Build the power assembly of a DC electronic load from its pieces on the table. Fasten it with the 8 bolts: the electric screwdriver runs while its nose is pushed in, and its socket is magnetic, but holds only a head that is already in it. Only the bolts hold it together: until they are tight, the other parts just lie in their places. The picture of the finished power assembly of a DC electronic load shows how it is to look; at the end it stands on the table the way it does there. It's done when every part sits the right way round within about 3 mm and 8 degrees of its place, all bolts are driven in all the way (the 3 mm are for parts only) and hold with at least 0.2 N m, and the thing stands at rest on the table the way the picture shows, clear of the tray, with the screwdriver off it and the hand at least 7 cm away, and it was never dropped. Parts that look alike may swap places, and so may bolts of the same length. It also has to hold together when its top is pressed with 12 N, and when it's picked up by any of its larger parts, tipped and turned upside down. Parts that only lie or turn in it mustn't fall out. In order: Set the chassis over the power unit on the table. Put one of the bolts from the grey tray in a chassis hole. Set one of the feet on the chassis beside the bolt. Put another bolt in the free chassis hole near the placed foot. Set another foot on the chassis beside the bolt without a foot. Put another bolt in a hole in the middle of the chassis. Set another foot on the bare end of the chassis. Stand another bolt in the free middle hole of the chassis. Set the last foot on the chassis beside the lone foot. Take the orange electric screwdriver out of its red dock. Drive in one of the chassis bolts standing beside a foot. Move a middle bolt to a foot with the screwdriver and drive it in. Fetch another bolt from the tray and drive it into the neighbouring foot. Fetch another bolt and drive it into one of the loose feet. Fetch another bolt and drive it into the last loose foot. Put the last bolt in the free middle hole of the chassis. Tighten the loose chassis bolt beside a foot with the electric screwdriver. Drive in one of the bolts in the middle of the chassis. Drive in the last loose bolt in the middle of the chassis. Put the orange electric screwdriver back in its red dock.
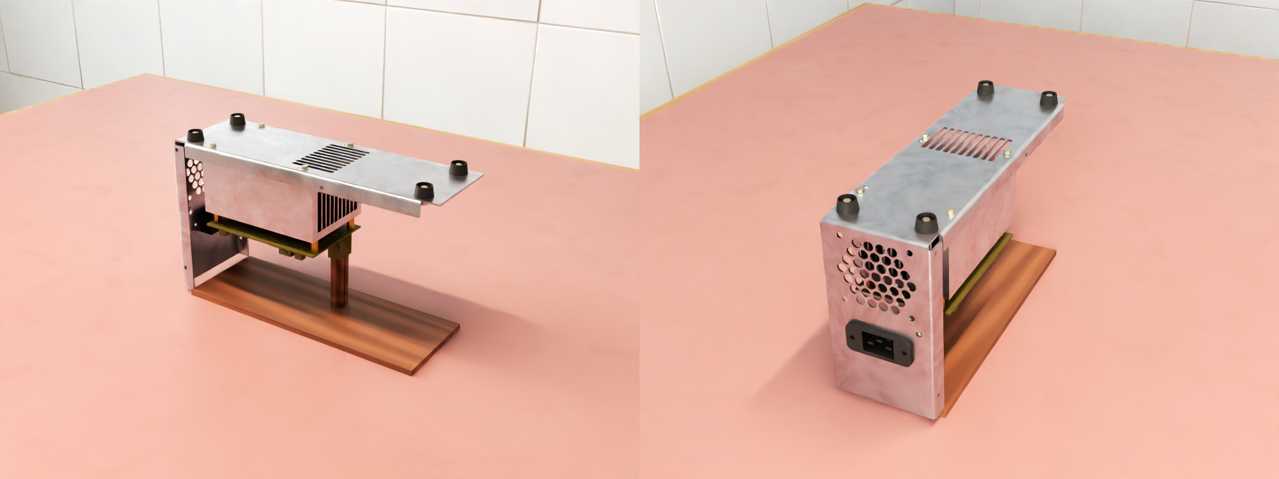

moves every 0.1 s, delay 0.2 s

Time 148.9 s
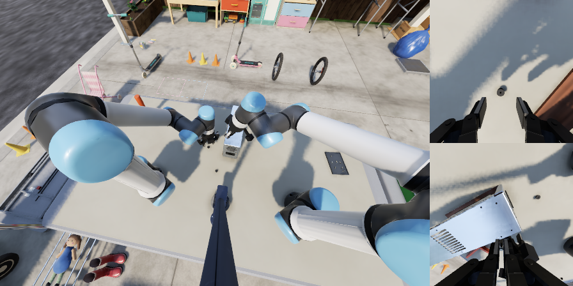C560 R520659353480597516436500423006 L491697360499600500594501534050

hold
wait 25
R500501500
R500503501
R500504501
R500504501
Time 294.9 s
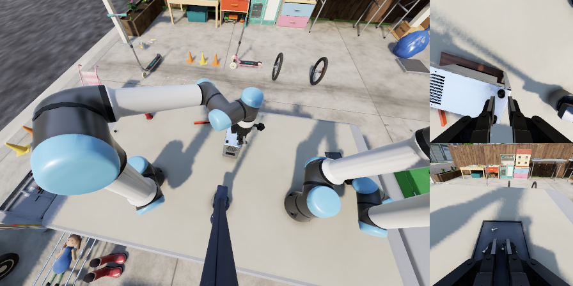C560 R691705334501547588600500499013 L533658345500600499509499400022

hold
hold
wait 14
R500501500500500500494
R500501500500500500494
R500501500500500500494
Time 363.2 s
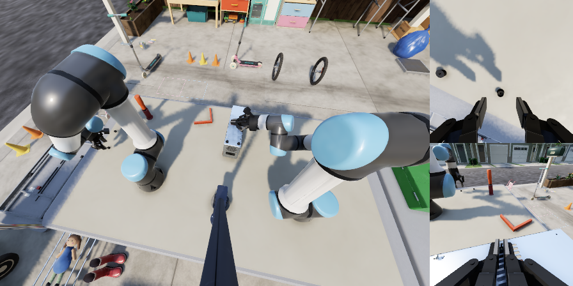C560 R527664379420547538543500590007 L327697358500600500535500406050

R499479500503497496500
R499483500506495493500
R500492500509494490500
R500498500511492489500
R500499500511491488500
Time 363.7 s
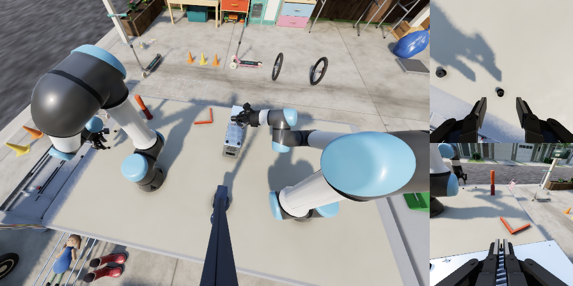C560 R527656379422551537538491592007 L327697358500600500535500406050

R499500500511491487500
R499499500511491487500
R500499500510490488500
R500499500510490488500
R500499500510490488500
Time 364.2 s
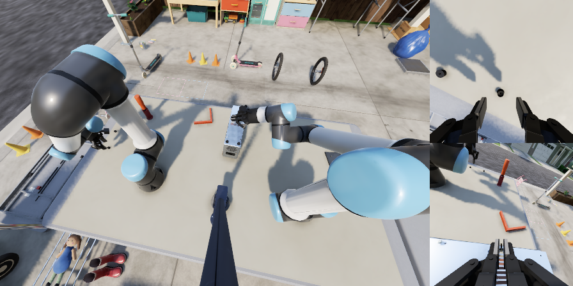C560 R527655379429561535514463592007 L327697358500600500535500406050

R500500500510489488500
R499500500510489488500
R499499500509489488500
R500498500509488488500
R500499500509488488500
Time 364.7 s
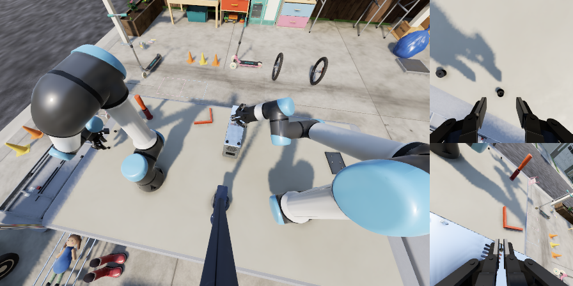C560 R526655379436569533485447583007 L327697358500600500535500406050

R499499500509488488500
R499500500508487488500
R500500500507487488500
R500499500507487489500
R500499500508487489500
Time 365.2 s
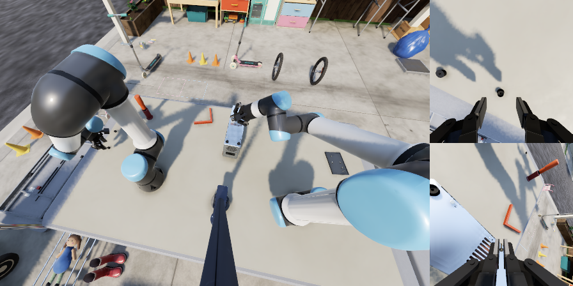C560 R526655379444577531458441569007 L327697358500600500535500406050

R500499500507486489500
R500499500507486489500
R500499501506486489500
R499500500506486489500
R499499500506485489500
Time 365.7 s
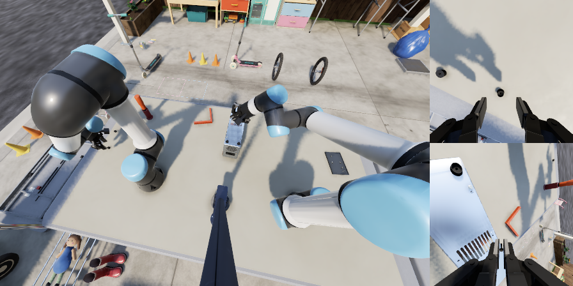C560 R526655379452583528431444546007 L327697358500600500535500406050

R500499500505485489500
R500499500505485489500
R499500500505485490500
R499499500504485490500
R500499500504485490500
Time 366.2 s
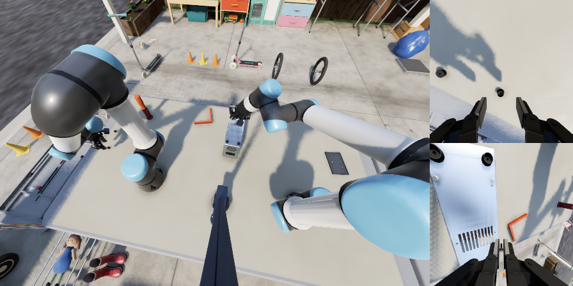C560 R526654379463590525410459515007 L327697358500600500535500406050

R500499500504485490500
R499500500503484490500
R499500500503484490500
R499499500502484491500
R500499500502484491500
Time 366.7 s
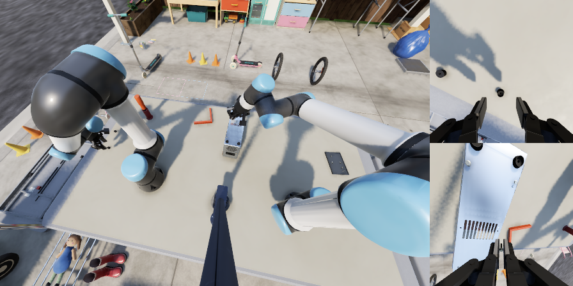C560 R526654379472594521404474488007 L327697358500600500535500406050

R499499500502484490500
R499500500501484491500
R499499501501484491500
R500500500501484492500
R499505500501487493500
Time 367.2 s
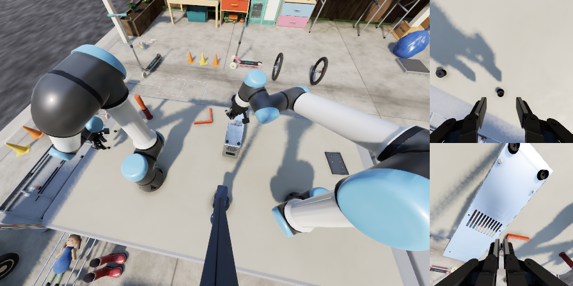C560 R525654379482597518410491458007 L327697358500600500535500406050

R500513501500491495500
R500516501500495497500
R500515500
R500511500
hold
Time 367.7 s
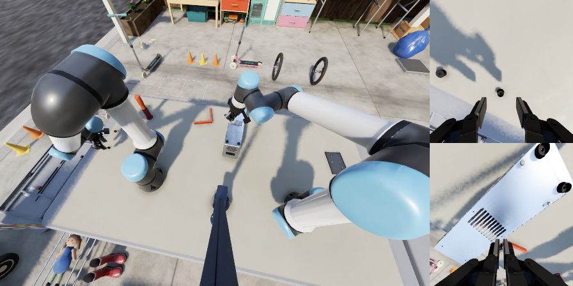C560 R525659379489598516418500442007 L327697358500600500535500406050

hold
hold
hold
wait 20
R500502500
R500505499
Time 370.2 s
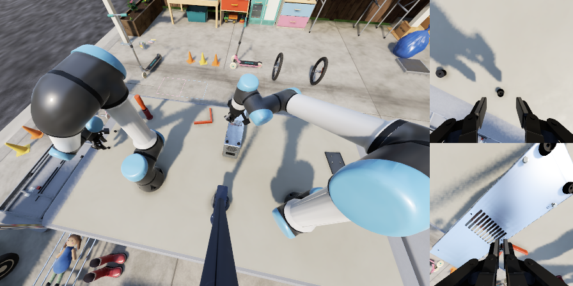C560 R525661379489598516418500442007 L327697358500600500535500406050

R500505499
R500504499
R500503499
R500503499
R501502500
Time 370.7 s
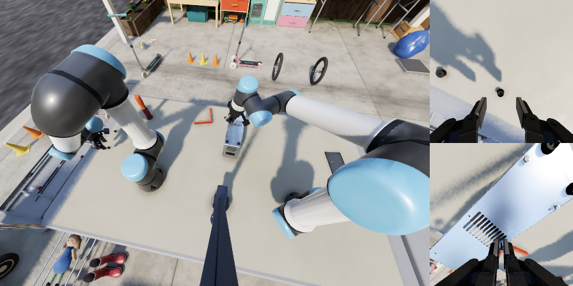C560 R525663379489598516418500442007 L327697358500600500535500406050

R500503500
R500503499
hold
hold
hold
